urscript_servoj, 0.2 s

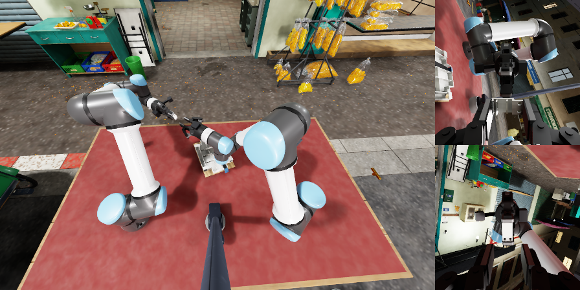R joints 40 32 118 234 82 -13, 466 135 262, 67 74 -10, -74 64 -22, 32. L joints -10 40 73 17 52 73, 537 217 257, -66 -75 7, -13 21 97, 35. Camera -89 -5 852, 56 -4 -83, -6 -100 0
servoj([0.6952, 0.5554, 2.0604, 4.0897, 1.4372, -0.2347]) # right
rq_move(158) # right
servoj([-0.1699, 0.6911, 1.2771, 0.2942, 0.9088, 1.2679]) # left
rq_move(152) # left

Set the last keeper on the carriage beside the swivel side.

servoj([0.6945, 0.5556, 2.0607, 4.0913, 1.4362, -0.2345]) # right
servoj([-0.1647, 0.7019, 1.2839, 0.2900, 0.8943, 1.2737]) # left
rq_move(181) # left
